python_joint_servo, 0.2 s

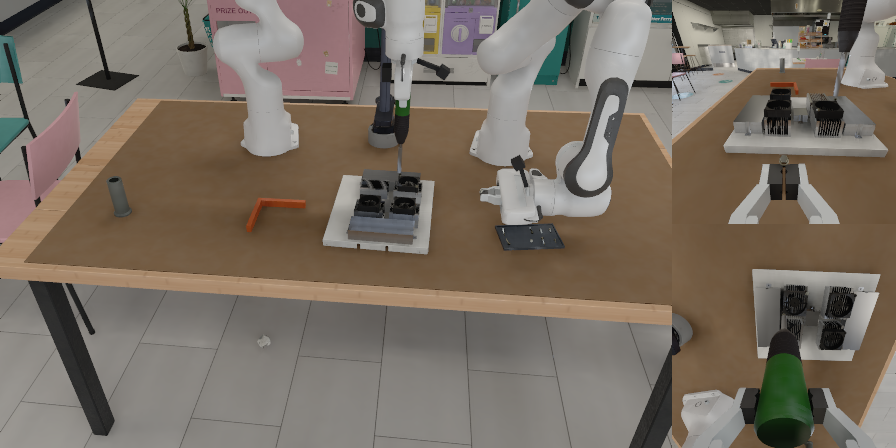R joints 15 -7 41 130 6 55 -37, 333 67 303, 0 2 -100, 100 -1 0, 37. L joints -45 36 25 137 63 81 14, 449 278 103, 0 -100 -1, -100 0 0, 2. Camera 1746 107 939, -80 -12 -59, -13 99 -3
right.servo_j([0.260, -0.129, 0.724, 2.263, 0.111, 0.961, -0.652])
right.gripper.move(0.037)
left.servo_j([-0.790, 0.636, 0.444, 2.395, 1.107, 1.406, 0.252])
left.gripper.move(0.002)

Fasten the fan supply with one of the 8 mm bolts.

right.servo_j([0.260, -0.120, 0.727, 2.253, 0.104, 0.964, -0.644])
right.gripper.move(0.027)
left.gripper.move(0.004)
